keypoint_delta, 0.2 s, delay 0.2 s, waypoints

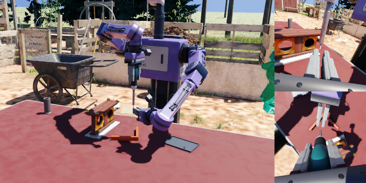R -7 291 1261, 0 100 0, -60 0 -80, 35. L 8 449 1241, -53 12 84, 85 0 53, 11. Base. Camera 593, 1 27 96, 100 -2 0

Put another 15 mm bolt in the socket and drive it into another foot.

R455484557494501492506501508 L525454482519555494517555497 B500500500
